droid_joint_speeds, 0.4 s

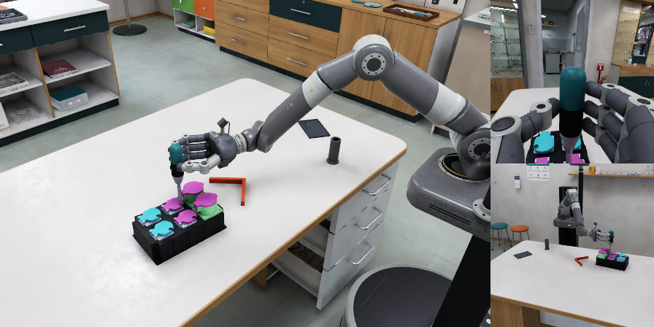R joints -32 51 1 88 113 70 -81, 657 597 244, 30 95 0, 95 -30 0, 29, tips 0 -28 175, 30 25 178, 0 25 178, -30 25 178. Torso joints 679. Base. Camera -129 1197 915, 55 -61 -57, -74 -67 1

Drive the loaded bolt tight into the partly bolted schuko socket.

[0.01, 0.00, 0.00, 0.00, -0.01, 0.01, 0.00, 0.90, 0.000, 0.000, 0.000, 0.000, 0.000, 0.000, 0.000, 0.000, 0.000, 0.000, 0.000, 0.000, 0.000, 0.000, 0.000, 0.000]
